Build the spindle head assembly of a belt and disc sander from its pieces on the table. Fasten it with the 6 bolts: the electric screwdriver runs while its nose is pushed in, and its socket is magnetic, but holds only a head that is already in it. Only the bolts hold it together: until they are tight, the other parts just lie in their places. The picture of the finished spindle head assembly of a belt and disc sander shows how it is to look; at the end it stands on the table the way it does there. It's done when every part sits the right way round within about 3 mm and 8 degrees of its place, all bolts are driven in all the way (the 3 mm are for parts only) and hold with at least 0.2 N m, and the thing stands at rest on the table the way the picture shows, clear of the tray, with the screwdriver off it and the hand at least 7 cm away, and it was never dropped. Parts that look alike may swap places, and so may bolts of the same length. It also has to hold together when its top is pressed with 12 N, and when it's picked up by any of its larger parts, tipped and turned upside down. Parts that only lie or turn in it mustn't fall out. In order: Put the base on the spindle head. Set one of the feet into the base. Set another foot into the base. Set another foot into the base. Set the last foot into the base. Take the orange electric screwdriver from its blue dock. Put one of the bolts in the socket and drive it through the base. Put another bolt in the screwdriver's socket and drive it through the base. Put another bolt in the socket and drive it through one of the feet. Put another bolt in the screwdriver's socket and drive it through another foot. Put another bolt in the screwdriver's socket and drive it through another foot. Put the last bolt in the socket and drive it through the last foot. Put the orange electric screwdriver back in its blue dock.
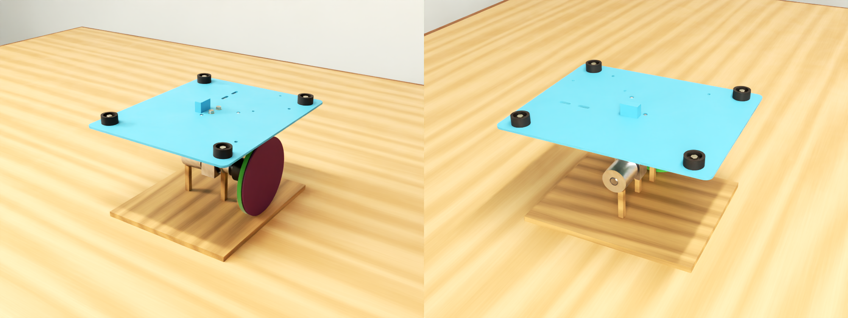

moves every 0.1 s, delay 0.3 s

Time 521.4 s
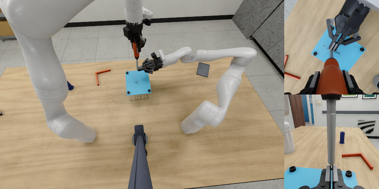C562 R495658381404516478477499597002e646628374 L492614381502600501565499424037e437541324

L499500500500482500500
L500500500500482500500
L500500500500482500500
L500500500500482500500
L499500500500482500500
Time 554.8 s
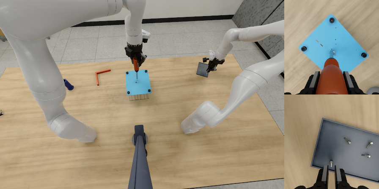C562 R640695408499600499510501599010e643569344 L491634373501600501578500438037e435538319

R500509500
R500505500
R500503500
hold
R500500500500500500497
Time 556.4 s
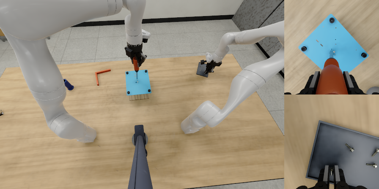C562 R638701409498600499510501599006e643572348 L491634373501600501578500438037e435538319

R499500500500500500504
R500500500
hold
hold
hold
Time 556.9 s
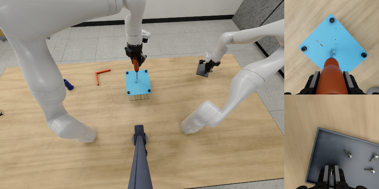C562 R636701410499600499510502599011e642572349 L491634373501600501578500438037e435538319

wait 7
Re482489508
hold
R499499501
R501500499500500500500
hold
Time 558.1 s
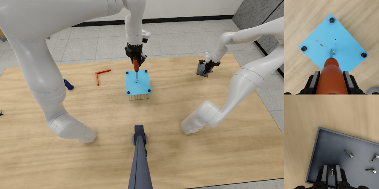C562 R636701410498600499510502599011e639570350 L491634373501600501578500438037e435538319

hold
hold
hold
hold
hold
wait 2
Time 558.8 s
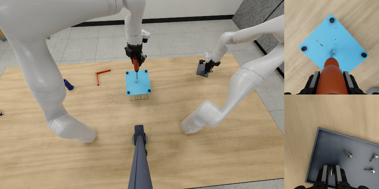C562 R636701410499600499510501599011e638569351 L491634373501600501578500438037e435538319

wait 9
R503501500
R506501500
R507502499
R505501499
R503501499
R503501500
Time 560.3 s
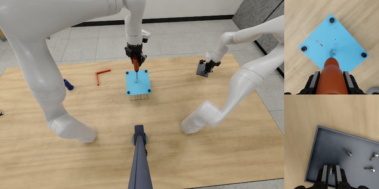C562 R638702410499600499510501599011e638569351 L491634373501600501578500438037e435538319

hold
R501501500500500500495
R500499499500500500495
R500499499500500500495
R500501500500500500494
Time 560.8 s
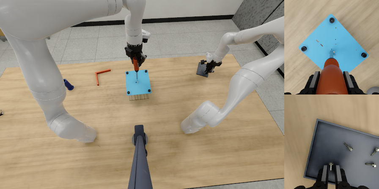C562 R639702409498600499510501599011e639570350 L491634373501600501578500438037e435538319

hold
hold
hold
hold
hold
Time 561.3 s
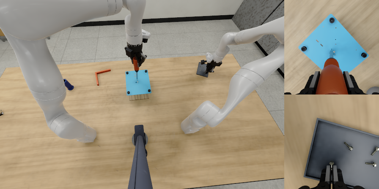C562 R639702409498600499510501599002e639570350 L491634373501600501578500438037e435538319

hold
hold
Re491496505
hold
hold
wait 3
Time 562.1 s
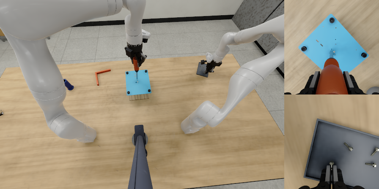C562 R639702409498600499510501600002e637569351 L491634373501600501578500438037e435538319

hold
hold
hold
hold
hold
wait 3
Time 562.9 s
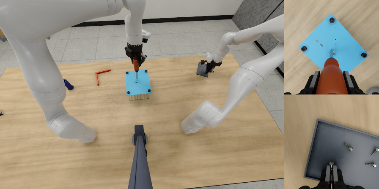C562 R639702409498600499510501599002e637569351 L491634373501600501578500438037e435538319

hold
R500501500
hold
hold
hold
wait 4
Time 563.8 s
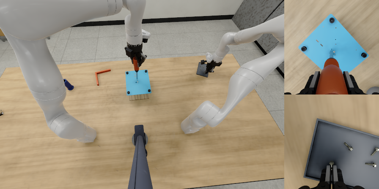C562 R639702409498600499510501599002e637569351 L491634373501600501578500438037e435538319

hold
hold
hold
hold
hold
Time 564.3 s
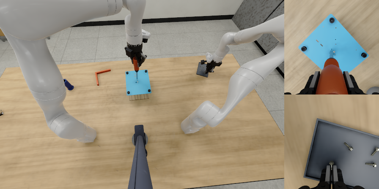C562 R639702409498600499510501599002e637569351 L491634373501600501578500438037e435538319

hold
hold
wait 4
L500500500
L501502501
L502504502
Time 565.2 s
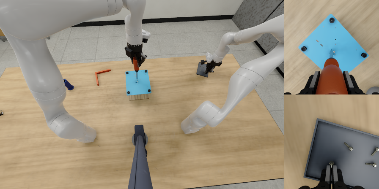C562 R639702409498600499510501599002e637569351 L491634373501600501578500438037e435538319

L502505502
L501504501
L500503500
hold
L500500500
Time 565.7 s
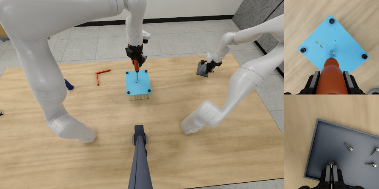C562 R639702409498600499510501599002e637569351 L492636373501600501578500438037e436539319

hold
hold
hold
hold
hold
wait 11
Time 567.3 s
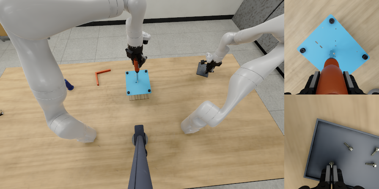C562 R639702409498600499510501599002e637569351 L492637373501600501578500438037e436539320

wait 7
L500500500
L500503500
L500506500
L500507500
L500507500
L500508500
L500507500
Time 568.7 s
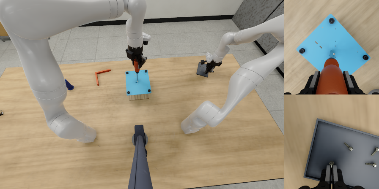C562 R639702409498600499510501599002e637569351 L492638373501600501578500438037e436539320

hold
L500507500
L500507500
hold
L500508500
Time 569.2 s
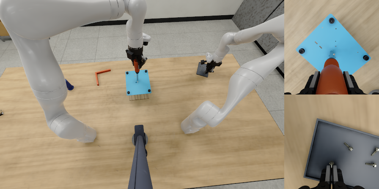C562 R639702409498600499510501599002e637569351 L492639373501600501578500438037e436539320

hold
hold
hold
hold
L500508500
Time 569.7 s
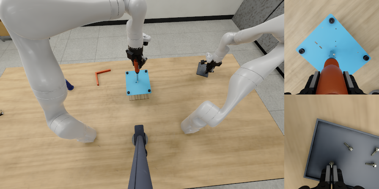C562 R639702409498600499510501599002e637569351 L492639373501600501578500438037e436539320

hold
hold
hold
hold
hold
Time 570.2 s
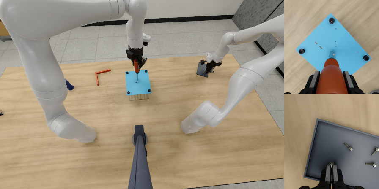C562 R639702409498600499510501599002e637569351 L492639373501600501578500438037e436539320

hold
Le495500502
hold
hold
L500508500
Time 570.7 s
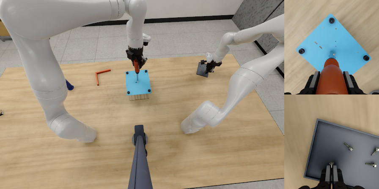C562 R639702409498600499510501599002e637569351 L492640373501600501578500438037e436539320

hold
hold
hold
hold
hold
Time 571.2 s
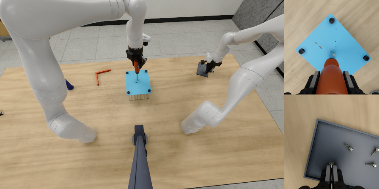C562 R639702409498600499510501599002e637569351 L492640373501600501578500438037e436539321

hold
L500508500
hold
hold
hold
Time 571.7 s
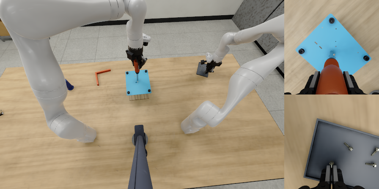C562 R639702409498600499510501599002e637569351 L492640373501600501578500438037e436539321

hold
hold
hold
hold
hold
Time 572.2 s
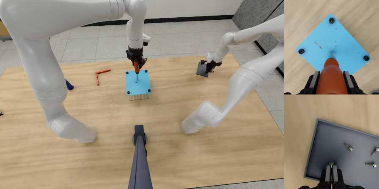C562 R639702409498600499510501599002e637569351 L492640373501600501578500438037e436539321

L500508500
hold
hold
hold
hold
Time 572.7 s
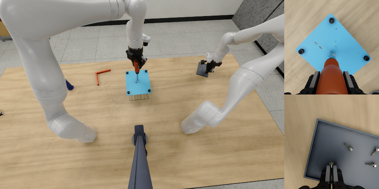C562 R639702409498600499510501599002e637569351 L492640373501600501578500438037e436539321

hold
hold
hold
L499507499501500499500
L499508499
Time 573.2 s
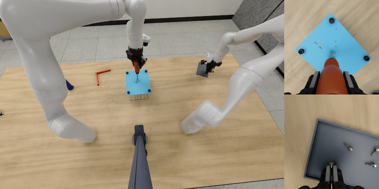C562 R639702409498600499510501599002e637569351 L492640373501600501578500438037e436539321

hold
hold
hold
hold
hold
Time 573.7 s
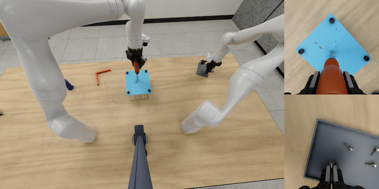C562 R639702409498600499510501599002e637569351 L492640373502600501578499438037e435539320

hold
hold
hold
hold
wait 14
R500498500 L500507500
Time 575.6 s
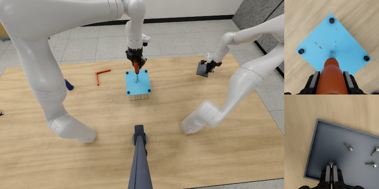C562 R639702409498600499510501599002e637569351 L492640373502600501578499438037e435539320

R499490500 L500503500
R495480500500500501500 L500500499
R484471497501499505500 L500497499
R471468493501498509500 L499495499
R460469491501497512500 L499493499
R453473490500496515500 L499488500
R450478488500496516500 L501482500
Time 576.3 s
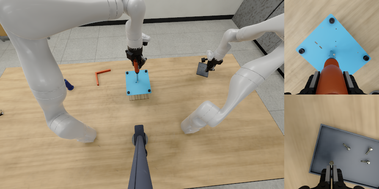C562 R636695409496600499509501600002e636565347 L492639373502600501578499438037e435539320

R449481489500497516500 L501478501
R447483489500497517500 L500470504
R447484489500496517500 L498463507
R445486488500496517500 L498457510
R443488488500496517500 L497458510
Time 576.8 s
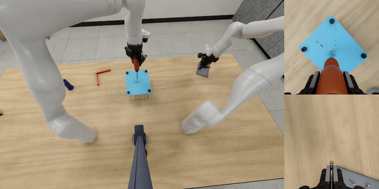C562 R612681404472596500503501600002e638560337 L492633373502600502578499438037e434538319

R445488489499496518500 L497466509
R448487489499496518500 L498478507
R450489489499496517500 L499493504
R450491489499497517500 L499503502
R447492489499497517500
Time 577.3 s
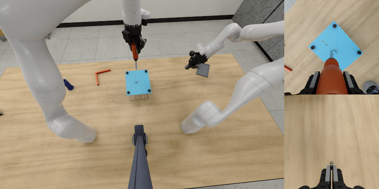C562 R584674398446584497496501600002e644564335 L490613377502600502578499438037e434538320

R445491489499496517500
R444490489498496517500
R446490490498497517500
R446490491498497516500
R446489490498497516500
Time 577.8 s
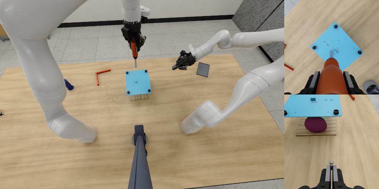C562 R556669393424564491489500599002e651576341 L490612378502600501578499438037e435539321

R446488488498497515500
R446488487498497515500
R447488489497497515500
R449489490497497514500
R451491489498498512500
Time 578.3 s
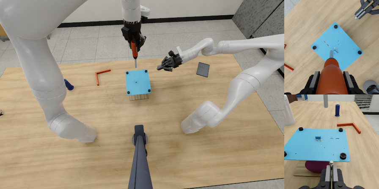C562 R527663387410540484482500598002e654595355 L490612378502600502578499438037e435539321

R456494488498499509500
R467498492499500505500
R479500496500500502500
R490501499
hold
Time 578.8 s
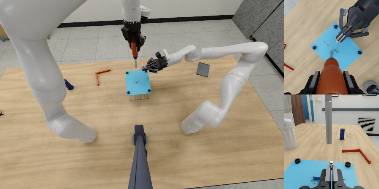C562 R501658382404518478477500597002e647618371 L490612378502600502578499438037e435539321

hold
hold
hold
hold
hold
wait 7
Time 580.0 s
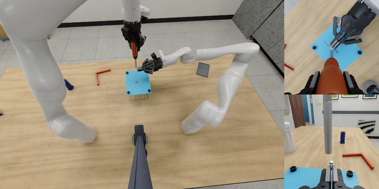C562 R495658381404516478477499597002e644621375 L490612378502600502578499438037e435539321

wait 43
L501500502
L503502503
L504504504
L504504503
R500499500 L502503502
L501503501
L500503500
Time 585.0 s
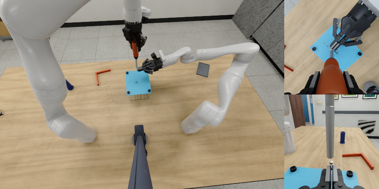C562 R495658381404516478477499597002e644621375 L491613380502600501578499438037e436540322

L500502500
L500501500500505500500
L501500500500513501500
L501500500500517501500
L500500500500518500500
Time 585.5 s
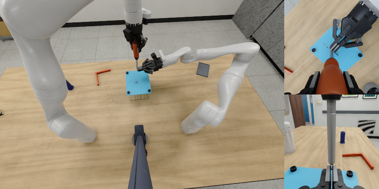C562 R495658381404516478477499597002e644620375 L492615380502600502578499437037e436540322

L500500500500518500500
L500500500500518500500
L500500499501518500500
R500500500 L500499499501518500500
L500499500500518500500
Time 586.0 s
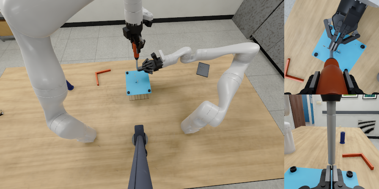C562 R495658381404516478477499597002e644621375 L492615380501600501555500416037e435540324

L500499500500518500500
L500499500500518500500
L500499499501518500500
L500499499501518500500
L500499500500518500500
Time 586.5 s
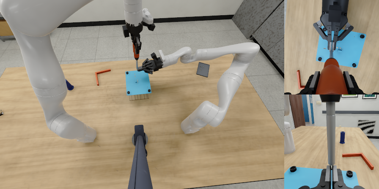C562 R495658381404516478477499597002e644621375 L492615380502600501524501403037e434540325

L499499500500518500500
L500499500500518500500
L500498499501518500500
L502499500500518501500
L500499500500518500500
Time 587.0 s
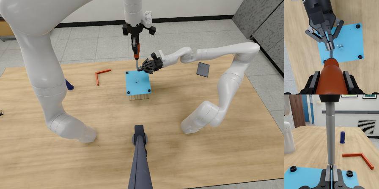C562 R495658381404516478477499597002e644620375 L492615380502600501491501400037e433541326

L498499500500516499500
L500499499501504500500
L500499500500490500500
L501500500500483500500
L499500501500482499500
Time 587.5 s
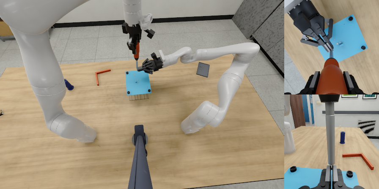C562 R495658381404516478477499597002e644621375 L492615379502600501461502408037e431541327

L501499500500482500500
L501499500500482500500
L501500501500482500500
L499500501500482499500
L500499500500482500500
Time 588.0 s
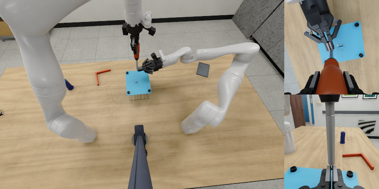C562 R495658380404516478477499597002e644621375 L492615380501600501491501400037e432541326

L500499500500482500500
L501500500500482500500
L499500501500482499500
L500499500500482500500
L500499500500482500500
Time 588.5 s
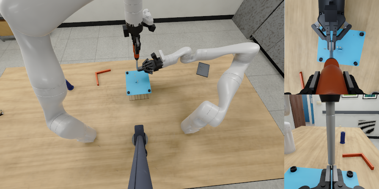C562 R495658381404516478477499597002e644621375 L492615380501600501524501403037e434540325

L501500501500482500500
L501500501500482500500
L500499500500482500500
L499499500500482499500
L499499500500482499500
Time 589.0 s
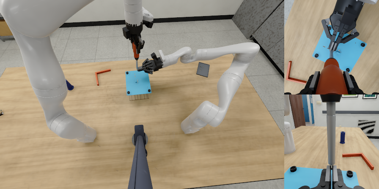C562 R495658381404516478477499597002e644621375 L492615380502600501555500417037e435540324

L500500501500486500500
L500500500500499500500
L500500501500511500500
L500500500500516500500
L500500500500511500500
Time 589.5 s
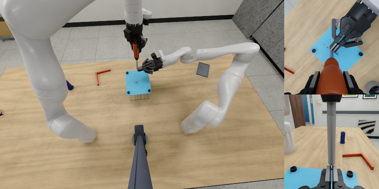C562 R495658381404516478477499597002e644621375 L492615380502600501576500435037e436540323

hold
L500500500500501500500
hold
hold
hold
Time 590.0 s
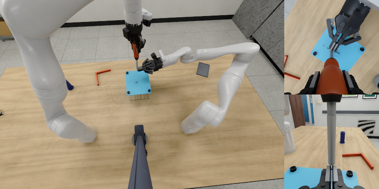C562 R495658381404516478477499597002e644621375 L492615380502600501564499423037e435540323

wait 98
R500500500500500500514
R500500500500500500504
hold
hold
hold
R507501502
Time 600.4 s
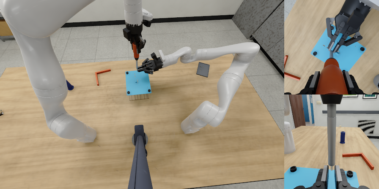C562 R495658380404516478477499597010e644620375 L492616380502600501564500423037e436540323

R515501505
R528503510500502497500
R537505511501504494500
R546507516502506491500
R548508517502507488500
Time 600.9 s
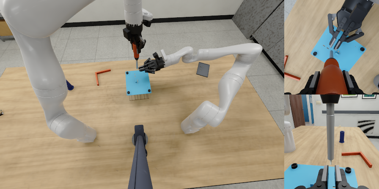C562 R499658382404517478478499597010e646620373 L492615380502600501564500423037e435540323

R550509518502508486500 L505502504
R550509515501508485500 L511506509
R549509515501509485500e499447465 L519515515
R548509516501509484500 L526522520
R548511517500509484500 L529528522
